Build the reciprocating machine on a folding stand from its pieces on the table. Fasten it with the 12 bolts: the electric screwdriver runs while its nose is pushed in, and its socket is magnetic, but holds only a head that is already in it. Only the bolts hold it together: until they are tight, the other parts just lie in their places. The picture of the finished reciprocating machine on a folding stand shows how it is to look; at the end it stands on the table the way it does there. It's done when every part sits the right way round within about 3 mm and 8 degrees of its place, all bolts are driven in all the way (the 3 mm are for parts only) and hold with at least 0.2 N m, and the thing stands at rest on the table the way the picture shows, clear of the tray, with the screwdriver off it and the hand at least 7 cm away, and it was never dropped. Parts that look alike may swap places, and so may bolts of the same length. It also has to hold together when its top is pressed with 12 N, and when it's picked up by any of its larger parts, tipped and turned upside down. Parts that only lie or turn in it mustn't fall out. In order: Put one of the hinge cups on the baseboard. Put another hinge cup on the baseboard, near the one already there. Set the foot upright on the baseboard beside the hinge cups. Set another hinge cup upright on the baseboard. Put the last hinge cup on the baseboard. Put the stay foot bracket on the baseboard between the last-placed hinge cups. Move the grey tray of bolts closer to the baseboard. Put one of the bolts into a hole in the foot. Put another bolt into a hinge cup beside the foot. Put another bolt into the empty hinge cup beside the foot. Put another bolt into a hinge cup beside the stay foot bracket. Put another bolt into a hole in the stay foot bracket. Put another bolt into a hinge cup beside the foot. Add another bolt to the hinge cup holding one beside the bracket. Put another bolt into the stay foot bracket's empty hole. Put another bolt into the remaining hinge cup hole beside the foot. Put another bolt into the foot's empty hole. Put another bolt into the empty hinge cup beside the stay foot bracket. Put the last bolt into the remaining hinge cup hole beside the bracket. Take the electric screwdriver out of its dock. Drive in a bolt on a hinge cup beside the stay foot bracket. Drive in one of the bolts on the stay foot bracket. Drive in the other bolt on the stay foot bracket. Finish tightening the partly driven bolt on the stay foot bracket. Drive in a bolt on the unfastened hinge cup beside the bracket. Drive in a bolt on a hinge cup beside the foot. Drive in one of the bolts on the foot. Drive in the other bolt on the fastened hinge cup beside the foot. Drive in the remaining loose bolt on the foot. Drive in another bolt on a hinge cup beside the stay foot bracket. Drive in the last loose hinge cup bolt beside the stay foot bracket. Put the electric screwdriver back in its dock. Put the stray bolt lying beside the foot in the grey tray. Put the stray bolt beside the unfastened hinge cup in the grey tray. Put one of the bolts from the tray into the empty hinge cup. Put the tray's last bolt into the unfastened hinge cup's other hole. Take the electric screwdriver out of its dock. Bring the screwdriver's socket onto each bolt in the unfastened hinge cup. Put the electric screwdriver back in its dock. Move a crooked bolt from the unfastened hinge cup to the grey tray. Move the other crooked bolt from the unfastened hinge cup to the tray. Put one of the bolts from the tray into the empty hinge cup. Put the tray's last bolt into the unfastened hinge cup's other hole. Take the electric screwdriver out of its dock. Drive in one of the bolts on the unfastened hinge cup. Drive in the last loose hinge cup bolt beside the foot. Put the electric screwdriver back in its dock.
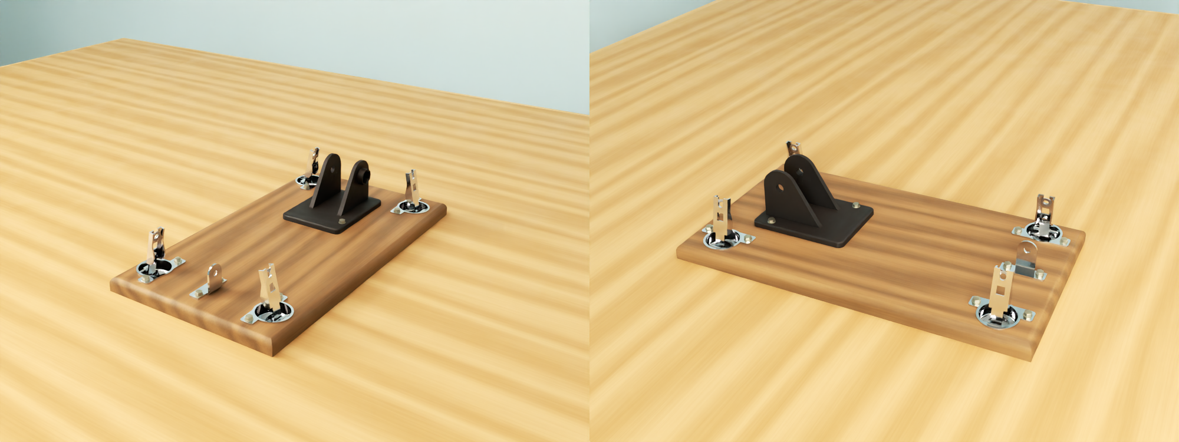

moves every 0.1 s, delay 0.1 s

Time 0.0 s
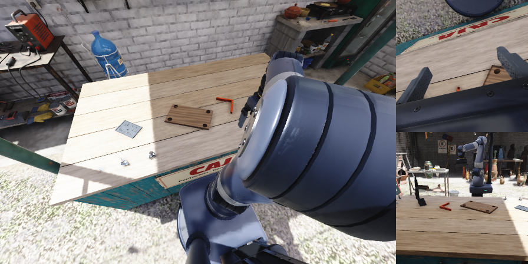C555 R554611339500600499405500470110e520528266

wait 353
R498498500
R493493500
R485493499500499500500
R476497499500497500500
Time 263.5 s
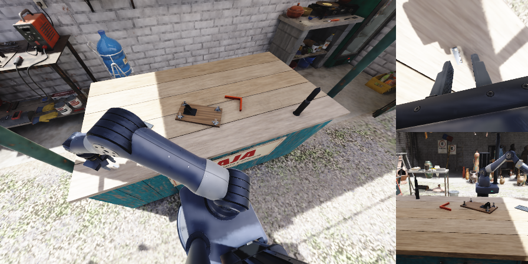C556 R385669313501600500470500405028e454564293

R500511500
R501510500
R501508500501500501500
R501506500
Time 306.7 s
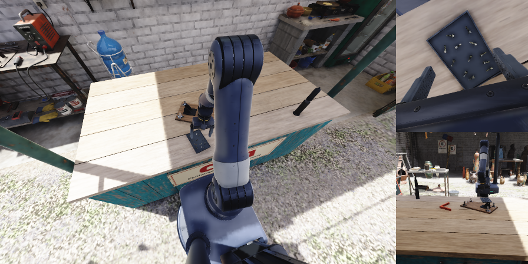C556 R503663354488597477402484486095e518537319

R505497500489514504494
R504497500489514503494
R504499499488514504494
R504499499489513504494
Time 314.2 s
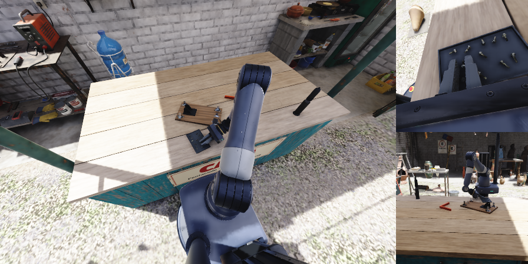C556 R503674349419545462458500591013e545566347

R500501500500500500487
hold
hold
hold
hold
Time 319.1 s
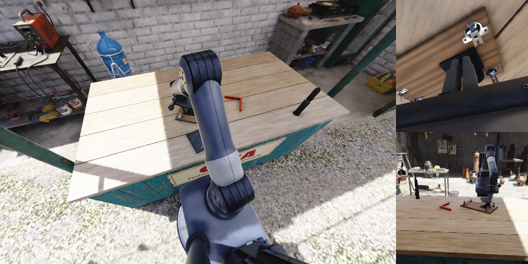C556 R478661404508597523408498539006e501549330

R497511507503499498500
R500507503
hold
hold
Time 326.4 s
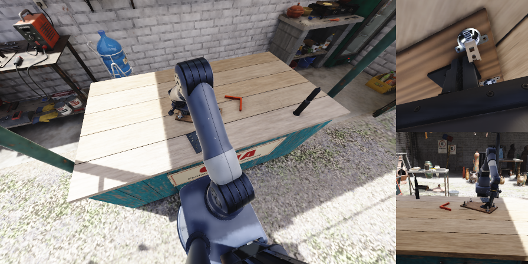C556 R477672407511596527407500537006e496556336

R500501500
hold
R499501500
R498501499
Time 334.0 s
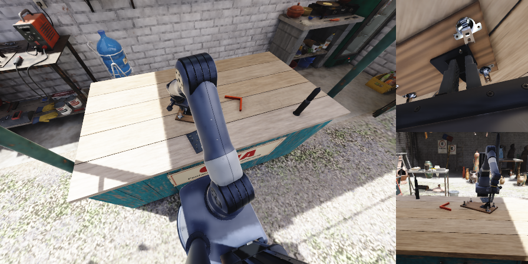C556 R476661407511596527407500537013e498552332

R506480483495495497500
R507486479492492496500
R507492478490489495500
R508497479488488493500
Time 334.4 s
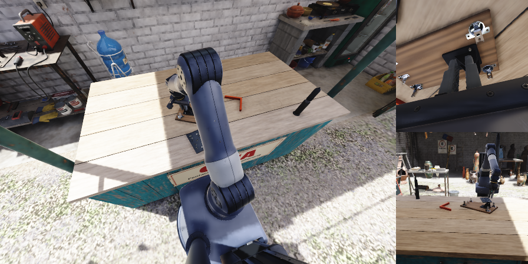C556 R478654400513597520404507528013e500547327

R507499480487488493523
R506500481488488493500
R506500482488487493500
R506501482488487493500
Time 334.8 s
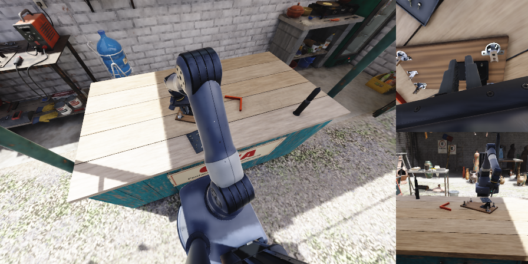C556 R481654391521598505402520507013e500546326

R506501482488488493500
R506501483488488494500
R506501484488488494500
R506501483488488493500
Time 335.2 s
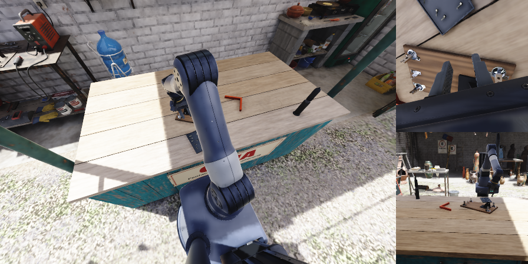C556 R483654384530595492406529484036e498548327

R506502483488488493500
R506502483488487493500
R506503483488487493500
R506503483488488493500
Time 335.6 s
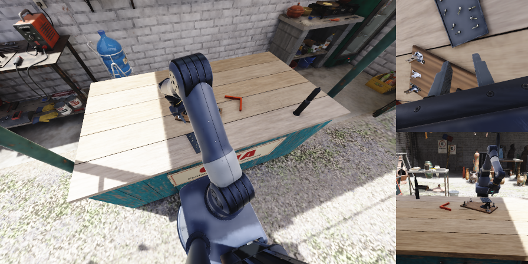C556 R485655377542589482414533460036e495551329

R507503483488488493500
R506503482488487494500
R506503482488488494500
R507503483488488493500
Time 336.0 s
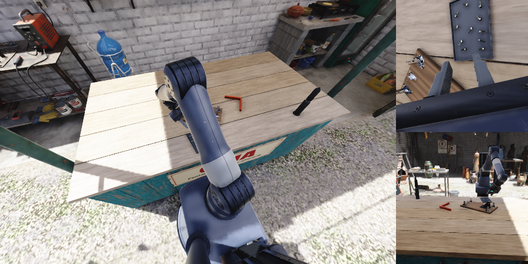C556 R488657369555580476427531439036e491553329

R507504483488488493500
R507504483488488494500
R507504483488487494500
R507504483489487493500
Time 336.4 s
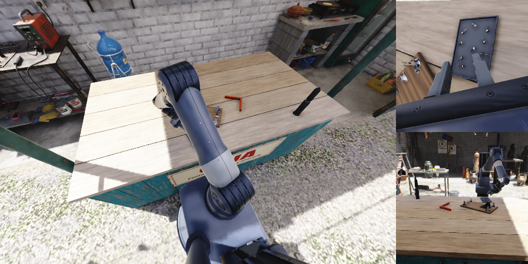C556 R491659362567569473443525421036e486556330

R507504482489488493500
R508505482488488493500
R509506482488488494500
R509506482489488494500
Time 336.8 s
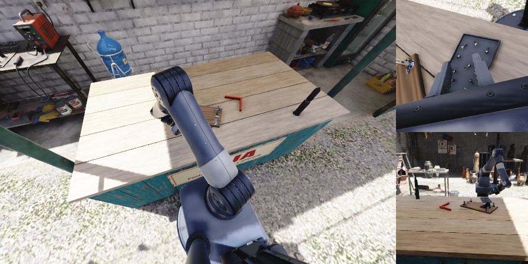C556 R494661354579557476462515409036e481559329

R509507483490489494500
R509508484491491495500
R509507486492492496500
R509507488495495498500
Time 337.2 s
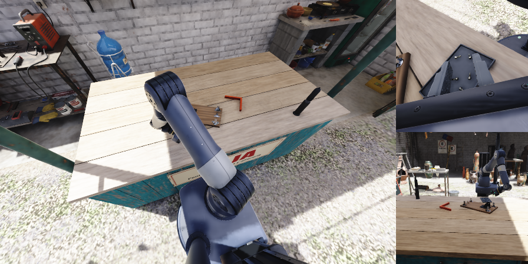C556 R497664347586547481477503403036e476562328

R508508491498498499500
R506505495
hold
hold
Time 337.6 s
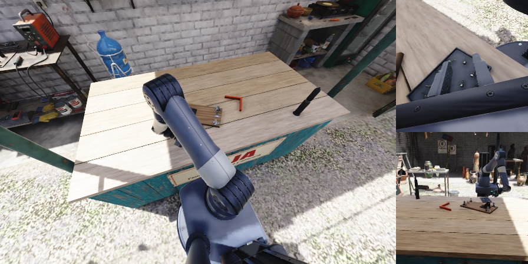C556 R500667344588545482480500402036e474564327

hold
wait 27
R503501499500500500477
R508504498500499500500
R512506497
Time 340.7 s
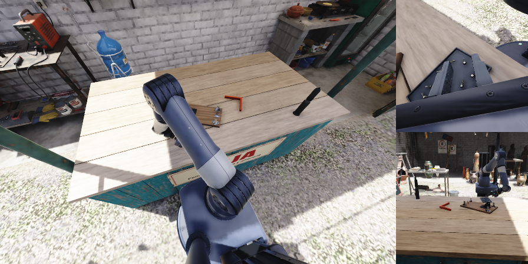C556 R501667344588545483480500402029e474564328

R512507497500499500500
R509508498
R507507498500499500500
R506507499
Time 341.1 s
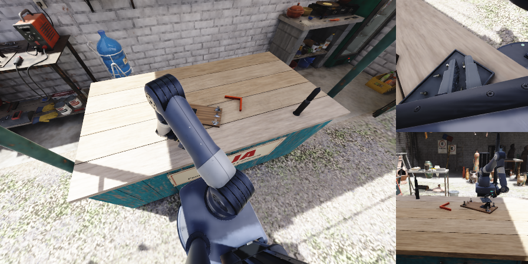C556 R505671343588545484482500402013e475565329

R504506499500499501500
R502505499
R502504499
R502503499
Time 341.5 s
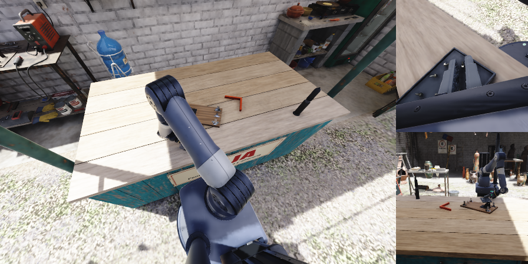C556 R506673343588546485483500401013e474567330

R501502500
R500502500
hold
R501501499500500500500
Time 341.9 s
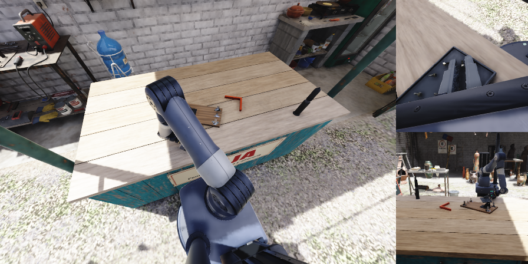C556 R506674343588545485483500401013e474568331

R501501499500500500487
hold
hold
hold
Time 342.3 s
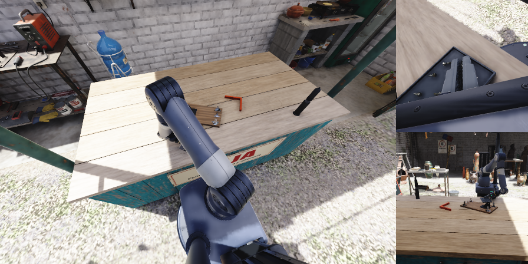C556 R506674343588545485483500401006e474568331

hold
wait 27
R501497500
R501490501
R500480504
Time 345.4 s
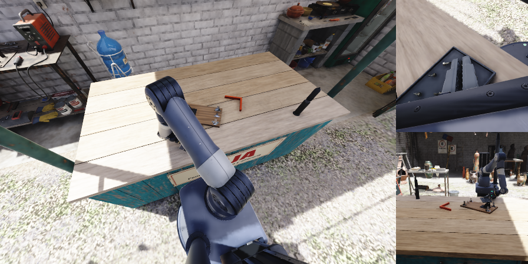C556 R506674343588545485483500401006e474568330

R498473508
R496469515501500503500
R494467524501500507500
R493468531502500511500
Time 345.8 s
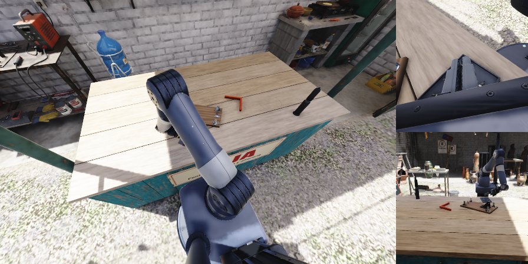C556 R505663347587547485483500401006e479559327

R492472535503500514500
R491477536503500516500
R490483535503500517500
R490487534504500517500
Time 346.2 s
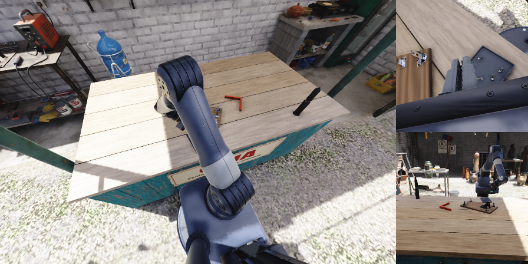C556 R501651362575564487482500402006e489549324

R491489534504500517500
R491491534503500518500
R491494532503500518500
R491496531504500517500
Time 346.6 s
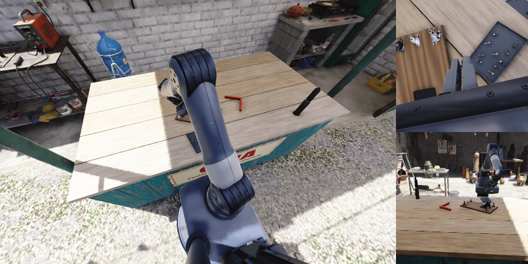C556 R497646377556582490482500402006e497546324

R492496531504500517500
R492497532504501518500
R492499532503501517500
R491501533503500517500
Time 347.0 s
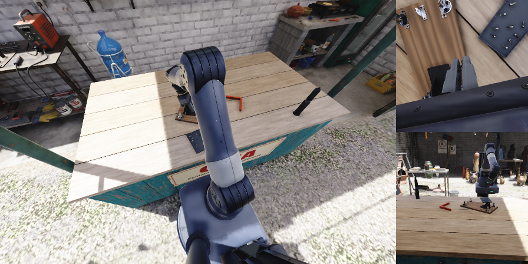C556 R493645391532594494481501402006e503546327

R491503532504500518500
R491505532504500518500
R491506532504501518500
R490510533504501518500
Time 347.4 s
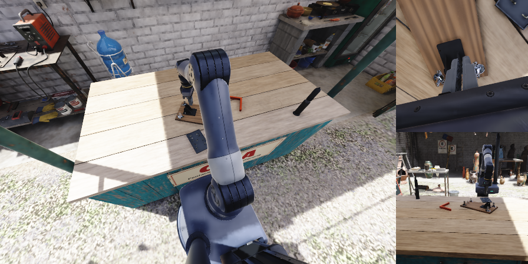C556 R488646405507600499481500402006e507550333

R490514533504500517500
R491520532503500516500
R492524529503500514500
R494526522502501510500
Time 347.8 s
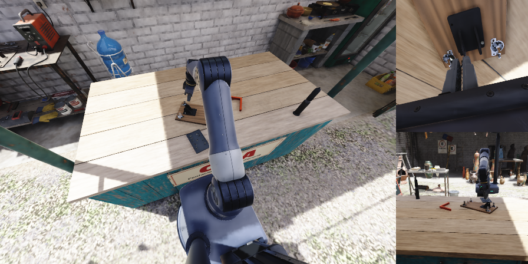C556 R484652420481598504480500402006e511559343

R496525514501501505500
R497522507
R498517503
R499510500
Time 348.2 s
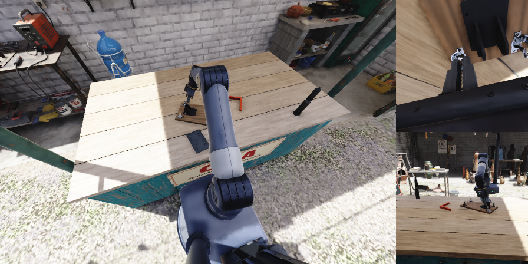C555 R484663425472596506479500402005e514569347

R500503499
hold
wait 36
R501501499
R501503499
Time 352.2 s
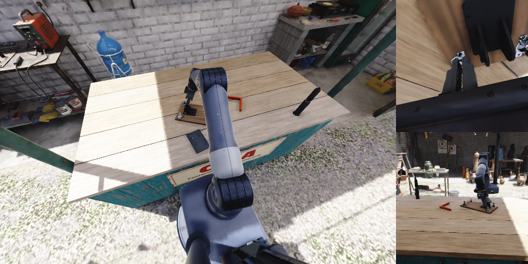C556 R482666428472596506479500402005e512571351

R501505499
R501505499
R501504499
R501503499
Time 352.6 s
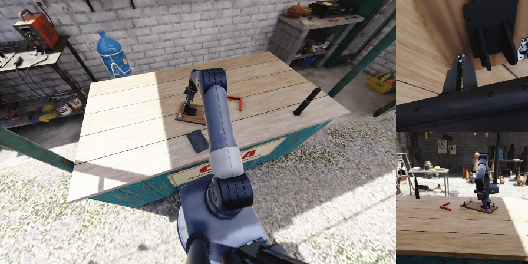C556 R482668428472596506479500402005e512572351

R500503500
R500503500
R500503499
R500502499
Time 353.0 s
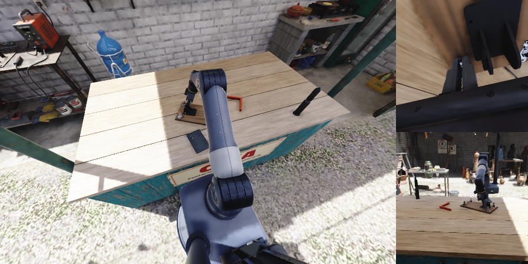C556 R482670428472596506479500402005e512573352

R500501500
hold
R501500499
R501500499
